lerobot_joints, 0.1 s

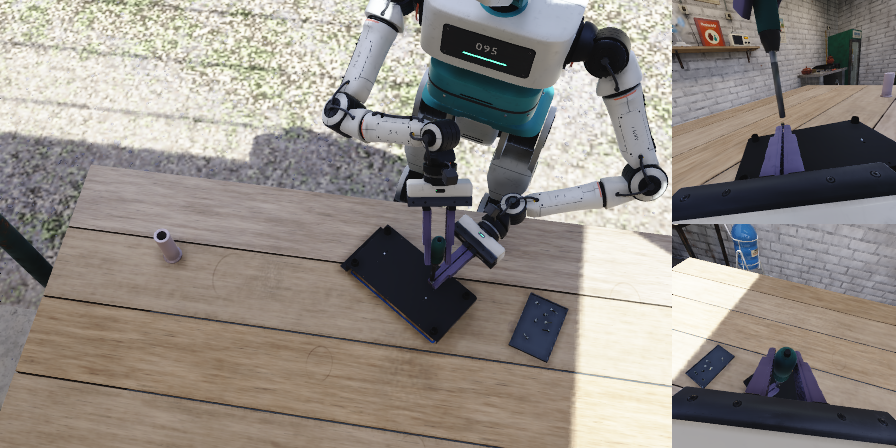R joints 65 6 -54 98 30 -92 43, 580 63 286, 66 28 -70, 39 -92 -1, 31. L joints 29 39 -72 105 -51 -37 -82, 555 64 104, 90 -42 -14, -42 -91 0, 2. Torso joints 366. Base. Camera 1207 166 1661, -40 -22 -89, -41 91 -4
{"right_j1.pos": 64.8, "right_j2.pos": 5.5, "right_j3.pos": -54.5, "right_j4.pos": 98.3, "right_j5.pos": 30.1, "right_j6.pos": -91.8, "right_j7.pos": 42.8, "right_grip.pos": 24, "left_j1.pos": 29.0, "left_j2.pos": 39.5, "left_j3.pos": -71.7, "left_j4.pos": 104.7, "left_j5.pos": -51.1, "left_j6.pos": -37.0, "left_j7.pos": -82.0, "left_grip.pos": 1, "t1.pos": 365.9, "forward.pos": 0.0, "left.pos": 0.0, "turn_left.pos": 0.0}

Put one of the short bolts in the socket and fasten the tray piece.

{"right_j1.pos": 64.4, "right_j2.pos": 5.4, "right_j3.pos": -54.9, "right_j4.pos": 98.3, "right_j5.pos": 29.6, "right_j6.pos": -91.5, "right_j7.pos": 43.1, "right_grip.pos": 16, "left_j1.pos": 28.9, "left_j2.pos": 39.5, "left_j3.pos": -71.7, "left_j4.pos": 104.7, "left_j5.pos": -51.1, "left_j6.pos": -37.0, "left_j7.pos": -82.0, "left_grip.pos": 0, "t1.pos": 365.9, "forward.pos": 0.0, "left.pos": 0.0, "turn_left.pos": 0.0}
